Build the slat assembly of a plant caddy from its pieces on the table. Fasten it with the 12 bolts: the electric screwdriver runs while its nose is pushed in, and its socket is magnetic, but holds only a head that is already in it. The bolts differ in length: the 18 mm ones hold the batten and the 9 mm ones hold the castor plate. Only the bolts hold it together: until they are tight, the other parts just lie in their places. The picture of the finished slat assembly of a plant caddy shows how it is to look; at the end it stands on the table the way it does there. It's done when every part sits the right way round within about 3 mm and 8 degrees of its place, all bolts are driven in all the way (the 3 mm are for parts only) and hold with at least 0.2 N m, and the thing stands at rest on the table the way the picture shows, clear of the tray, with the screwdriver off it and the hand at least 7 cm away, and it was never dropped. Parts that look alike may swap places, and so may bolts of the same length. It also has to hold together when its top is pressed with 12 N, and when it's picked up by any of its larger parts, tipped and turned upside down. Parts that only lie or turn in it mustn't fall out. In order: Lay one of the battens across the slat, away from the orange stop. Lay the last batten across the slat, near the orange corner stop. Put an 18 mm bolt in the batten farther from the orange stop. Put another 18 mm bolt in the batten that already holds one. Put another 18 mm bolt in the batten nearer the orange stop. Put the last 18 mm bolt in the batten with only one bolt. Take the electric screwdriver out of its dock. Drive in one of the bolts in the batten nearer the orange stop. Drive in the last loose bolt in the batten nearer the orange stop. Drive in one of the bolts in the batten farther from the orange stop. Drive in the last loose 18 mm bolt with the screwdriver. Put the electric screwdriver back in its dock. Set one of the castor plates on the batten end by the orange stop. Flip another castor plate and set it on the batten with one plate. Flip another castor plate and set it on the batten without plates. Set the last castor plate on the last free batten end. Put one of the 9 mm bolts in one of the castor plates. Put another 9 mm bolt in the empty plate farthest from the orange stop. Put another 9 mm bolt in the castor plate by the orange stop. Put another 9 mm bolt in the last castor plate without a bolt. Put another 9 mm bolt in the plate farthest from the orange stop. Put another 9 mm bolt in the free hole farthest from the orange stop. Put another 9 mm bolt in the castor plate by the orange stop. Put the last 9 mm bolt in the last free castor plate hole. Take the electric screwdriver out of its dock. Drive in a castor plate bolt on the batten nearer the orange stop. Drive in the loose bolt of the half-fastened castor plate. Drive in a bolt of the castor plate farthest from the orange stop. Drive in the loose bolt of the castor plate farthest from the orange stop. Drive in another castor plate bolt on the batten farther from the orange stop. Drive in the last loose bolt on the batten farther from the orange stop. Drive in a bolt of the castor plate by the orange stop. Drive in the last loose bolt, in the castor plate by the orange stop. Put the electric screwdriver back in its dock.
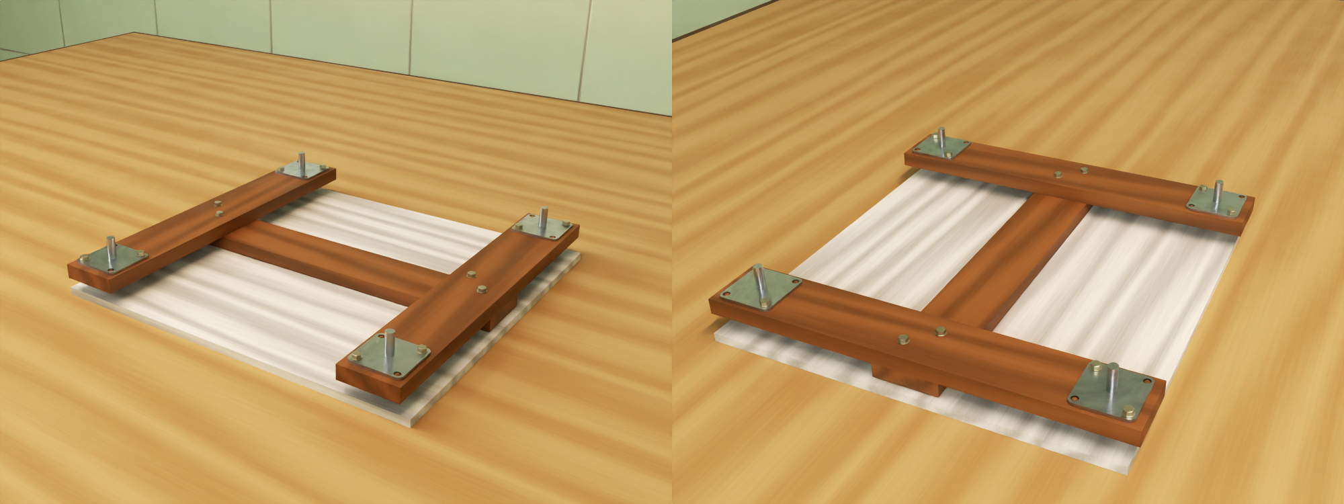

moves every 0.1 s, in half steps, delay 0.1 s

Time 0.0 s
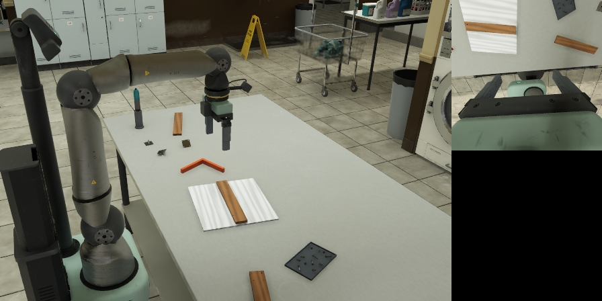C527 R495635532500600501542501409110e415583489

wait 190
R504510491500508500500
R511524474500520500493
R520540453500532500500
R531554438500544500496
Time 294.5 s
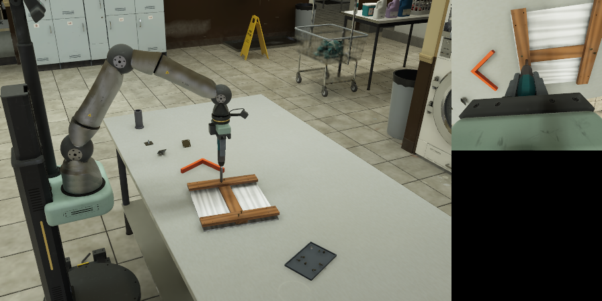C527 R496688615500600501524501403027e412597612

hold
R500510500
hold
R500512500
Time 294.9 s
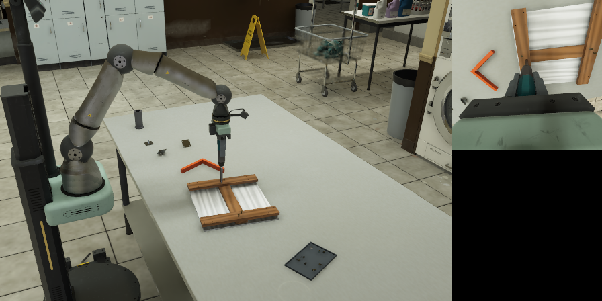C527 R496688615500600501524501403027e412597612

hold
R500510500
hold
hold
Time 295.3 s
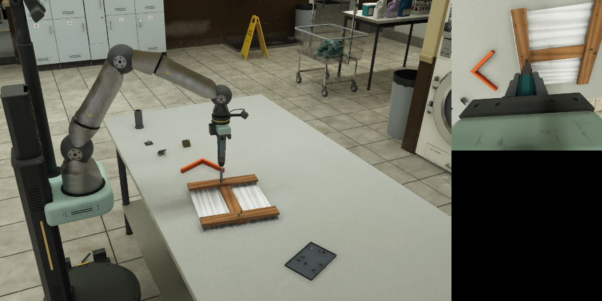C527 R496689615500600501524501403027e412597612

R500510500
hold
R500512500
hold
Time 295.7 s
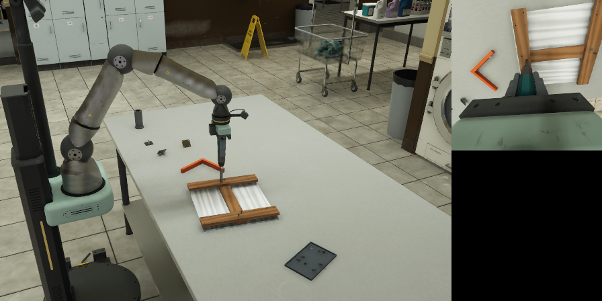C527 R496689615500600501524501403027e412597612

R500510500
hold
hold
R500510500
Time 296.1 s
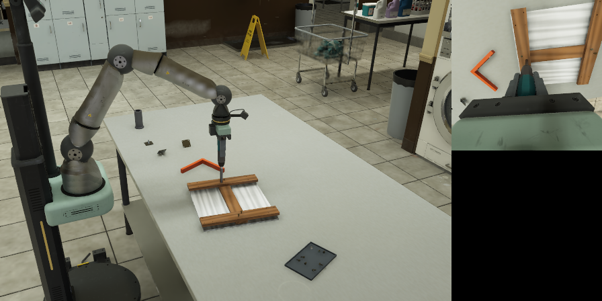C527 R496689615500600501524501403027e412597612

hold
R500512500
hold
hold
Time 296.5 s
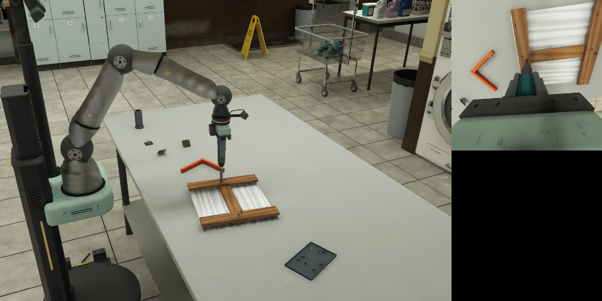C527 R496689615500600501524501403027e412597612

R500510500
hold
hold
hold
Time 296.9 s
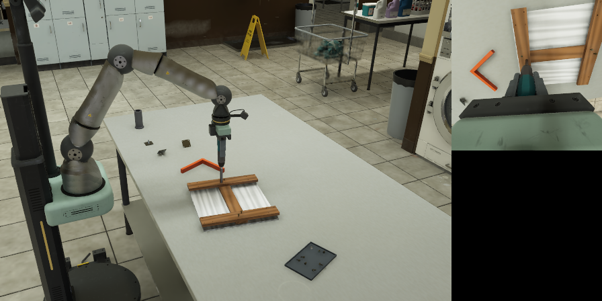C527 R496689615500600501525501403027e412597612

R500512500
hold
R500510500
hold
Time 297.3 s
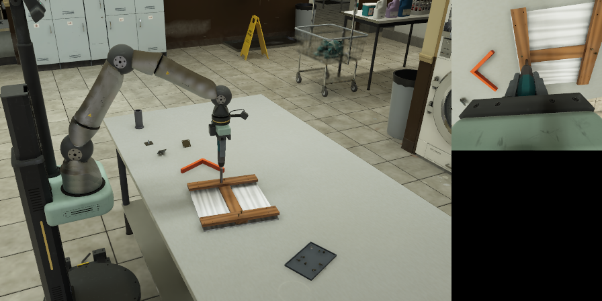C527 R496689615500600501524501403027e412597612

hold
R500512500
hold
hold
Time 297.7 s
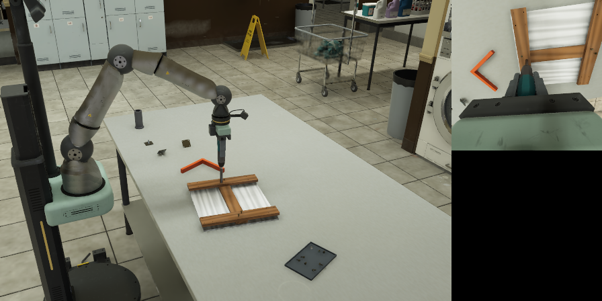C527 R496689615500600501524501403027e412597612

R500510500
hold
hold
hold
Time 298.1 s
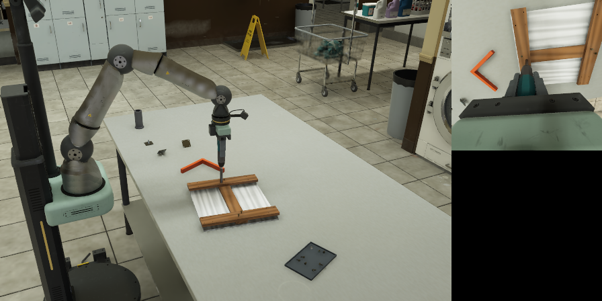C527 R496689615500600501524501403027e412597612

hold
hold
hold
hold
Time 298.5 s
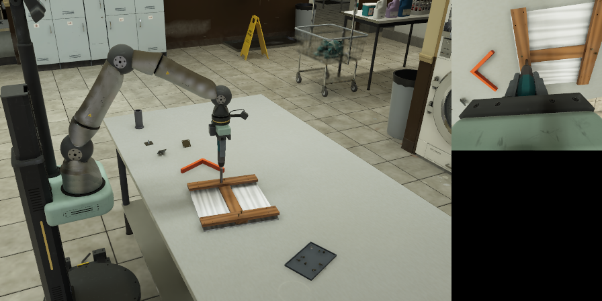C527 R496689615500600501524501403027e412597612

hold
hold
hold
hold
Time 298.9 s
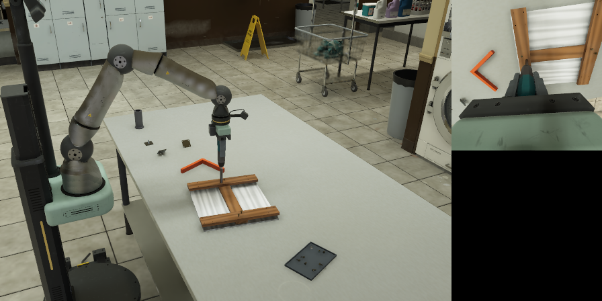C527 R496689615500600501524501403027e412597612

hold
hold
hold
hold
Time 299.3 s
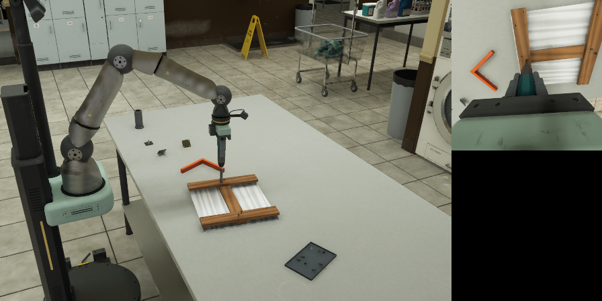C527 R496689615500600501524501403027e412597612

hold
hold
hold
hold
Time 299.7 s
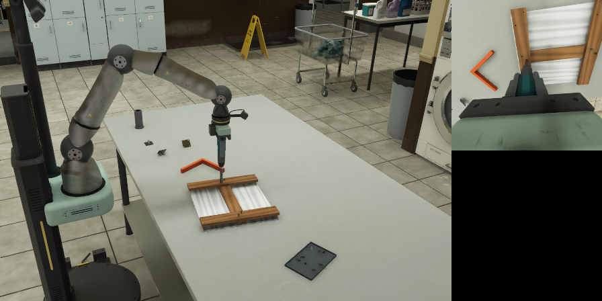C527 R496689615500600501524501403027e412597612

hold
hold
hold
hold
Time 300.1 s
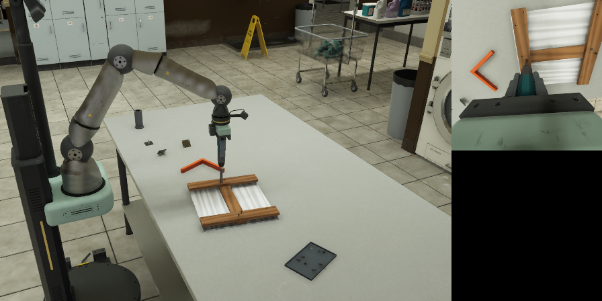C527 R496689615500600501524501403027e412597612

hold
hold
hold
hold
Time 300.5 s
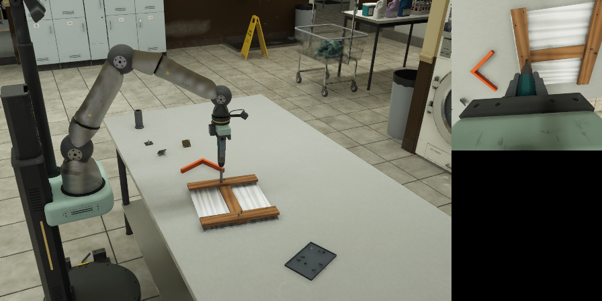C527 R496689615500600501524501403027e412597612

hold
hold
hold
hold
